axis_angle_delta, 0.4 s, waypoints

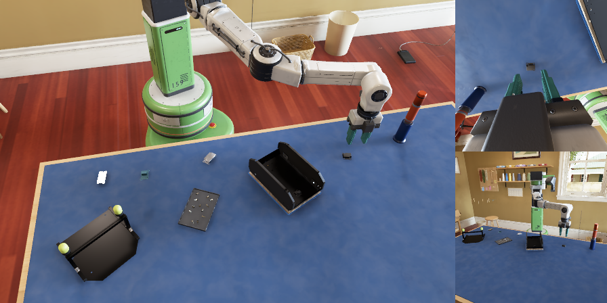R 955 261 889, 0 0 -100, -41 -91 0, 42. Base. Camera 1489 -557 1819, -57 33 -75, 49 87 0

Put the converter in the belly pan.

position: -2.3 1.8 -7.2; rotation: 0.01 0.00 -1.00 7.9
base: 0.0 0.0 0.0
